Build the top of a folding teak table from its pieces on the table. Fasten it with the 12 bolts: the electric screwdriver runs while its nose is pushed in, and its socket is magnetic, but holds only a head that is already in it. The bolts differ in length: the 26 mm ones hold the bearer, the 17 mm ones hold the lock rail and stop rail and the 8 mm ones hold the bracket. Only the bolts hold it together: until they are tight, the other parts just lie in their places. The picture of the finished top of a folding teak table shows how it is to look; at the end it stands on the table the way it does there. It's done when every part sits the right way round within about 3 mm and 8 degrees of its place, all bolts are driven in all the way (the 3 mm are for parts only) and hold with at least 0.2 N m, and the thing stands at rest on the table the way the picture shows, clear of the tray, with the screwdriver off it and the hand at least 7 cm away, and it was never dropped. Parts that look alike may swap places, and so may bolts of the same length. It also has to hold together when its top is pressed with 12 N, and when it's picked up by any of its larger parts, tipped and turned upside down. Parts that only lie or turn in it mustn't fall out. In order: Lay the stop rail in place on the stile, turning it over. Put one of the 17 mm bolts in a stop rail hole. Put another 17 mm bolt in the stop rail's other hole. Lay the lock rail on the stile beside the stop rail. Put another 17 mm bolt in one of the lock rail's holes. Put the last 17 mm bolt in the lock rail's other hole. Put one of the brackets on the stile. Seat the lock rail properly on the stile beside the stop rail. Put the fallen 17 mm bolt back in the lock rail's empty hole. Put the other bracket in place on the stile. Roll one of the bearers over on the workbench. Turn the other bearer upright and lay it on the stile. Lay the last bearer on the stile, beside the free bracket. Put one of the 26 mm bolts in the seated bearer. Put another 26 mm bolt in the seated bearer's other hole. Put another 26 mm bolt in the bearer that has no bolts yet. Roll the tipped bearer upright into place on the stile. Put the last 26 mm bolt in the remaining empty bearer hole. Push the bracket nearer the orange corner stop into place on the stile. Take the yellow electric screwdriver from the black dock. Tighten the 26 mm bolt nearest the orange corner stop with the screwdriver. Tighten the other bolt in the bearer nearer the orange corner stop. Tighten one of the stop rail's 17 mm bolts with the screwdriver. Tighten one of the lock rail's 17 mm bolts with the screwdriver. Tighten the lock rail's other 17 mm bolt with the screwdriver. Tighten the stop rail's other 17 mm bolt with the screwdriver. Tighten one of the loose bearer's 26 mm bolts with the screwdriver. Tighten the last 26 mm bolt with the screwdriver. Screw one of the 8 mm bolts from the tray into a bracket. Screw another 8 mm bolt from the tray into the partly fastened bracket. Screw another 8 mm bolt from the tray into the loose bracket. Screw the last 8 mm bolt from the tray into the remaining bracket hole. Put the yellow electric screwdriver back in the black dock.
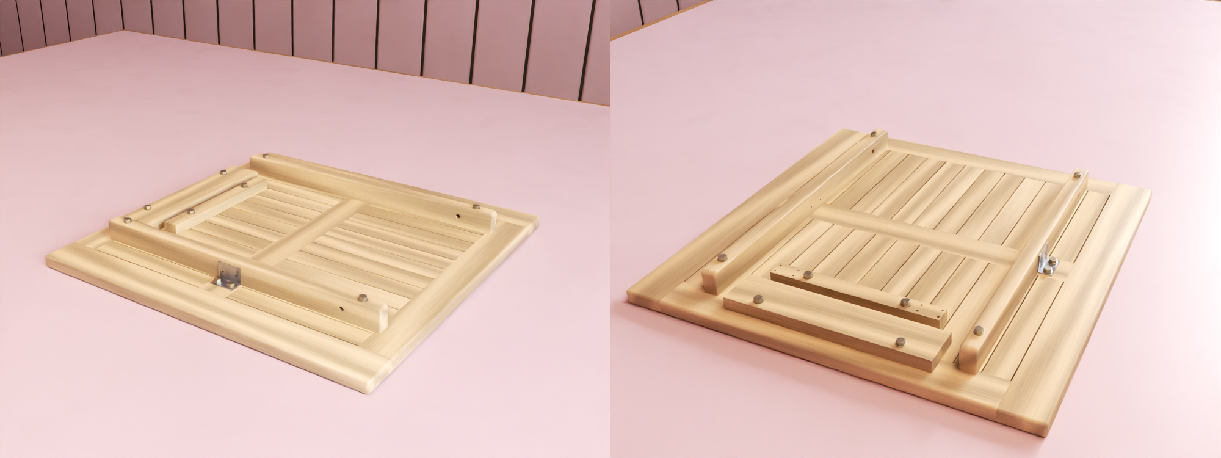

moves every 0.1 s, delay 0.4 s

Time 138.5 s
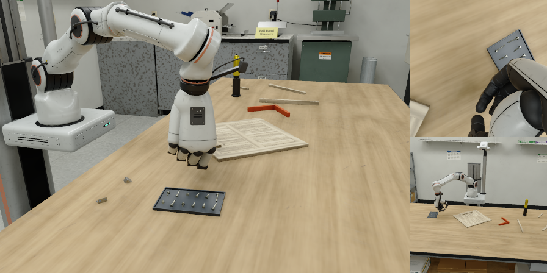C520 R489586455481569570513572432000t524553655i526581657m509562606r486557594l470556584e418509505

R497497479498487488500
R497497480497487488500
R497497479496487488500
R496497479495488488500
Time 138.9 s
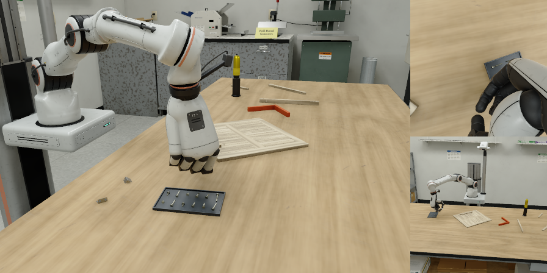C520 R488585445478572566539569439000t524553655i526581657m509562606r486557594l470556584e416515499

R495497479495488488500
R496496479494488489500
R496497479493489489500
R496497479492489489500
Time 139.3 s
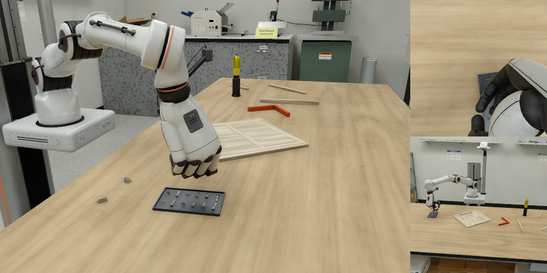C520 R486585435478578558562557447000t524553655i526581657m509562606r486557594l470556584e413518494

R495496479491489490500
R496497479490489490500
R495497479489490490500
R495497480488490491500
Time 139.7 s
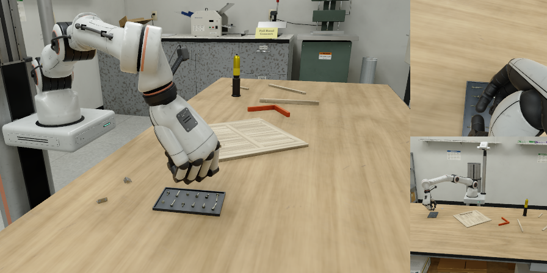C520 R485584426481586548578543455000t524553655i526581657m509562606r486557594l470556584e409519491

R495496480487490491500
R495497480487491492500
R495496481487492492500
R496497484488492493500
